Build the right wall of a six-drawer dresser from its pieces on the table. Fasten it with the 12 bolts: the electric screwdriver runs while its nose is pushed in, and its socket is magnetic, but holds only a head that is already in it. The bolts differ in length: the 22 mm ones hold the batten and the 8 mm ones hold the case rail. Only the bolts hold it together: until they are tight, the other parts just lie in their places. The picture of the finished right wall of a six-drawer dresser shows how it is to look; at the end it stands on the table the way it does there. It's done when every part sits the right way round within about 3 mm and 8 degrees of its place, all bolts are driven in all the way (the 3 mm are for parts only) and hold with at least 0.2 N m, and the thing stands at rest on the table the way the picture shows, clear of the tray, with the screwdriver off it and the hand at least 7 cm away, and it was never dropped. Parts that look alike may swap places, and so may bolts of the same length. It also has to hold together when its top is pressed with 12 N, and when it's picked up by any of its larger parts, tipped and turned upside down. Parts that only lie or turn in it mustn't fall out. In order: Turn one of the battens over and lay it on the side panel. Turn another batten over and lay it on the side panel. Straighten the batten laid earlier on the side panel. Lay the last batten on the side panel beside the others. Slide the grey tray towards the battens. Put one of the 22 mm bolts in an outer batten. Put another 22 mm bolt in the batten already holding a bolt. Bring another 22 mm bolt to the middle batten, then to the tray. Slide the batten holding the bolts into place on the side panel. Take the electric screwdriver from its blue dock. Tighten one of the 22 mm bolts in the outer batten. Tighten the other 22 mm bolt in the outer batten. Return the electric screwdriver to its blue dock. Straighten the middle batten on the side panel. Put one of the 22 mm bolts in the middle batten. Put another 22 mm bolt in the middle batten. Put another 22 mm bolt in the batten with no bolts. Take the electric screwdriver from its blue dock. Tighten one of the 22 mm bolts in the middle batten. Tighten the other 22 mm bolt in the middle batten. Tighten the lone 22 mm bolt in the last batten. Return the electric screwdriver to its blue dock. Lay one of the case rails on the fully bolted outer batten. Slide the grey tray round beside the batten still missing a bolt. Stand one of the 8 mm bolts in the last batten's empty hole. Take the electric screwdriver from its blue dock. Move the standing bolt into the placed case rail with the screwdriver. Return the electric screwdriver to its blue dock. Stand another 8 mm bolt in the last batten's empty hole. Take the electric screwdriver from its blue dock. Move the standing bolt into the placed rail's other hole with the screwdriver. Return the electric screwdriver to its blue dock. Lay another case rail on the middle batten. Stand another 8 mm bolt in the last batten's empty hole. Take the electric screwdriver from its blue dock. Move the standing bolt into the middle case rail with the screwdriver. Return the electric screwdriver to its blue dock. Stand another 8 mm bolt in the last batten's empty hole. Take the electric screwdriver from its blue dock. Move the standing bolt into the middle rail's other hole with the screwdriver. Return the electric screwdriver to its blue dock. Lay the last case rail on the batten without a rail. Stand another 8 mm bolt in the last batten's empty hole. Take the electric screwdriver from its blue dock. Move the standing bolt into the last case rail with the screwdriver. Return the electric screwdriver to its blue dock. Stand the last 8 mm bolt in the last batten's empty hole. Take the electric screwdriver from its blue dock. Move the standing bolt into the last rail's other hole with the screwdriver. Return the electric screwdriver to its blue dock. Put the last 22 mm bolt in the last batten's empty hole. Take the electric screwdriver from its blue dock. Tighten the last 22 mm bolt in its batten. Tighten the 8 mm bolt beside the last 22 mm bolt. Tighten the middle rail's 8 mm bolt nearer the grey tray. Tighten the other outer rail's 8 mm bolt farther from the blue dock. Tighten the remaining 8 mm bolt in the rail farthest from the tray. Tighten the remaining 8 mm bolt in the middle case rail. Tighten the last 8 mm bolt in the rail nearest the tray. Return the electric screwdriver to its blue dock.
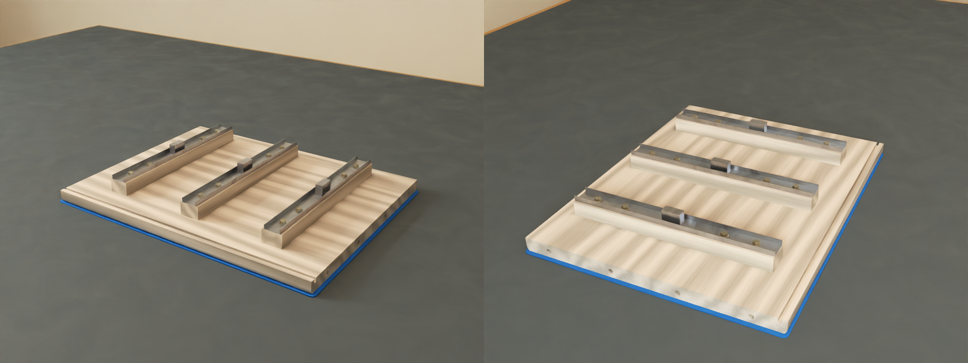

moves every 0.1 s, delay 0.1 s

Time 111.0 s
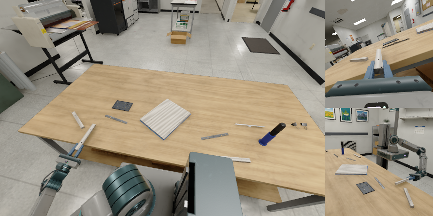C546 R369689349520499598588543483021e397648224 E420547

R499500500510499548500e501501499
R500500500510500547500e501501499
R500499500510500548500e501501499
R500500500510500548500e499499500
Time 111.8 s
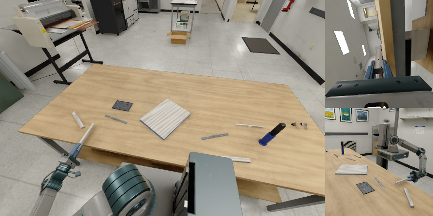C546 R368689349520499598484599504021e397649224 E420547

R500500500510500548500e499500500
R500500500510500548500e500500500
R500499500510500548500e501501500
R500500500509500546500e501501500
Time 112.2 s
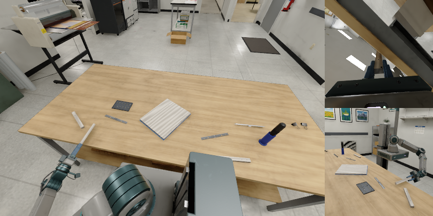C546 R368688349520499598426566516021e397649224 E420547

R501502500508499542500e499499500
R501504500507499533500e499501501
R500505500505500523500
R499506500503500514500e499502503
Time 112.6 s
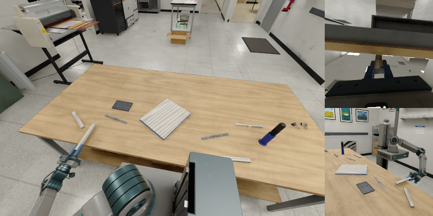C546 R369689349520500598403512520021e397649224 E420547

R500505500
Re497496503
hold
hold
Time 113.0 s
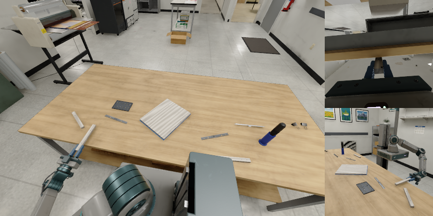C546 R369691349520499598402500520021e397649225 E420547

hold
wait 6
R499501500
R499502500
R500502500
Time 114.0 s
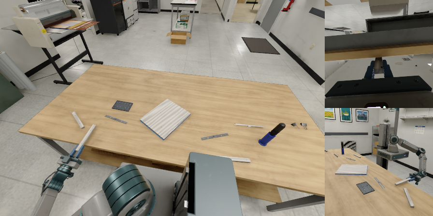C546 R368692349520500598402500520021e397649225 E420547

R501502501
R500502501
R500502501
R500502500
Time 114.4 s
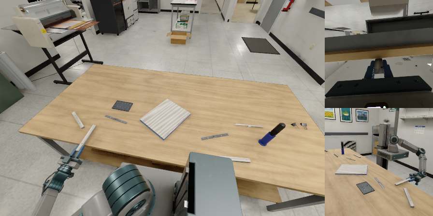C546 R368692349520500598402500520021e397650226 E420547

R500502500
R500502500
R500500500
hold
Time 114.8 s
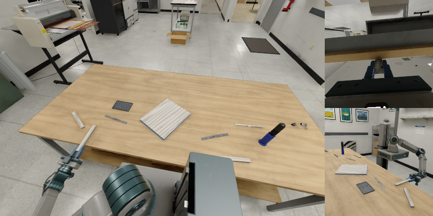C546 R368693349520499598402500520021e397650226 E420547

hold
hold
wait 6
R500500500500500500521
hold
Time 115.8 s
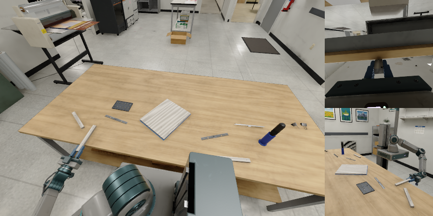C546 R368693349520499598402500520021e397650226 E420547

hold
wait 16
R500500499
R499500496
R498500491
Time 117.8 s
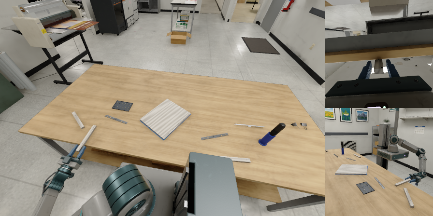C546 R368693349520499598402500520042e397650226 E420547

R497499483
R496497478
R496491476
R497486480499501501500
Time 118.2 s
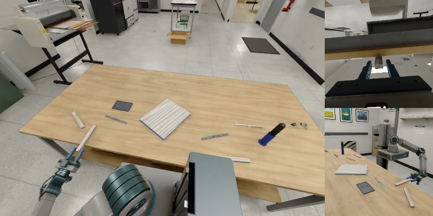C546 R367693343520499598402500520042e398649222 E420547

R498481488495501502500
R500480499489500502500
R502482510481500504500
R503487517474500505500
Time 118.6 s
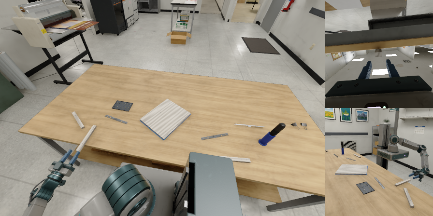C546 R367685338520510597402500520042e396632218 E420547

R504493521469500506500
R505497522466500507500
R505499522464501508500
R504499522464501507500
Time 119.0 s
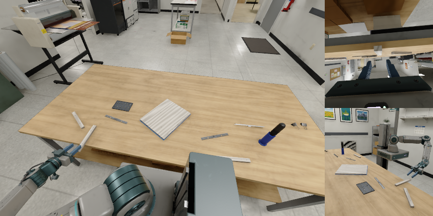C546 R368682347518552584402500520042e386594237 E420547

R504498522465500507500
R504498521467500507500e523423612
R504498520468500507500e533443607
R504499518469500506500e538462600
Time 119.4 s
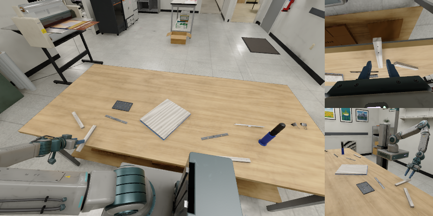C546 R370682355511586550402501521042e392562280 E420547

R503498517470500506500
R503499516471500506500
R502498513475500506500
R501499509482500504500
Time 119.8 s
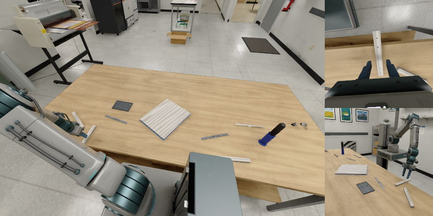C546 R371682361505598517402501520042e404556307 E420547

R500500504489500502500
hold
hold
hold
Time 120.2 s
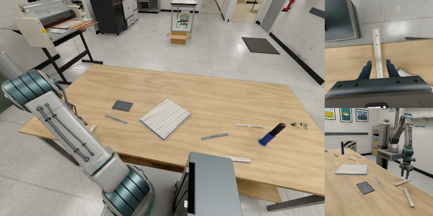C546 R371681364501600500402501520042e411557320 E420547

hold
hold
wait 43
R500503500
R500508500
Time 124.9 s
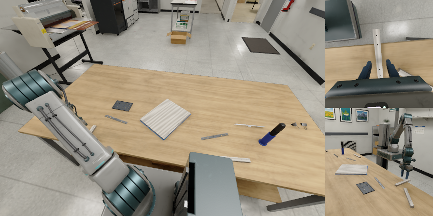C546 R371681364501600499402501520042e411557320 E420547

R501513500
R501516500
R500517500
R499518500500501501500
